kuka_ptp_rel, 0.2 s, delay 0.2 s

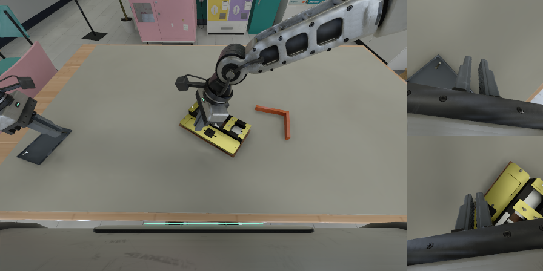R joints 109 18 -123 107 -72 39 151, 383 16 105, -3 36 -93, 97 24 6, 6. L joints 57 86 -69 87 -76 76 -68, 377 473 85, 3 -27 -96, -91 -40 9, 13. Torso joints 368. Base. Head 0 57. Camera 110 0 468, 55 0 -84, 0 -100 0

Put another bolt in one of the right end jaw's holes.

R: PTP_REL {A1 2.41, A2 4.45, A3 -3.29, A4 4.57, A5 -2.64, A6 2.73, A7 -2.72}
R: GRIP(0.4)
L: PTP_REL {A1 -1.13, A2 1.72, A3 -0.30, A4 -2.31, A5 -4.38, A6 -1.51, A7 2.62}
SET_torso({t1 -1.6})
